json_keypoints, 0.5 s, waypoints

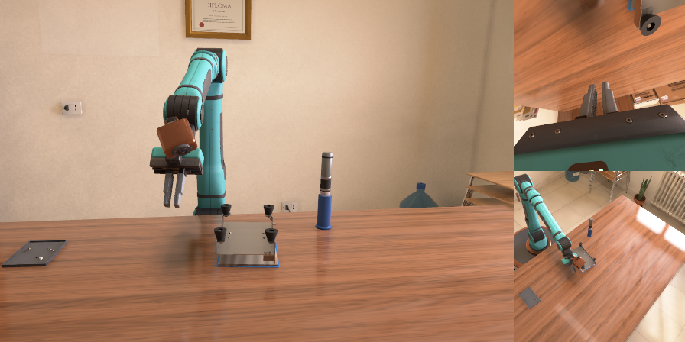R 605 -417 161, 45 -37 -81, 65 76 1, 11. Base. Camera 1427 -802 418, -78 58 -21, 59 80 2
{"arm": {"points": [550.8, -372.6, 258.2, 594.7, -429.0, 160.6, 614.7, -405.3, 160.8]}, "base": [0.0, 0.0, 0.000]}

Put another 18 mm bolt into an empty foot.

{"arm": {"points": [548.4, -444.4, 272.8, 539.9, -482.1, 158.1, 570.3, -475.4, 157.9]}, "base": [0.0, 0.2, 0.000]}
